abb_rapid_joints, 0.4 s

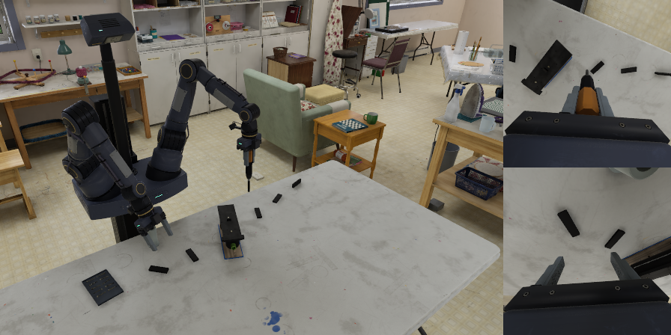R joints -22 42 -7 120 71 -8 -85, 455 -52 125, 38 22 -90, -45 89 2, 85. L joints -16 13 -43 96 -10 65 -7, 401 400 303, 0 0 -100, -25 97 0, 28. Torso joints 548. Base. Camera 1545 -437 1081, -70 52 -50, 59 81 1
T_ROB_R: MoveAbsJ [-22.5,42.4,-7.4,120.4,71.4,-7.8,-85.4], vmax, fine, tool0;
T_ROB_R: g_MoveTo 85.4;
T_ROB_L: MoveAbsJ [-16.1,13.1,-42.7,96.3,-10.1,65.2,-7.0], vmax, fine, tool0;
T_ROB_L: g_MoveTo 28.2;
Set_torso [548.2];
Set_base [0.0,0.0,0.0];

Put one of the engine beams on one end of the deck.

T_ROB_R: MoveAbsJ [-36.2,48.2,-13.2,118.0,88.8,-24.0,-66.2], vmax, fine, tool0;
T_ROB_L: MoveAbsJ [-16.1,13.1,-42.6,96.2,-10.1,65.4,-7.0], vmax, fine, tool0;
T_ROB_L: g_MoveTo 0.0;
Set_base [-0.1,-0.2,0.0];
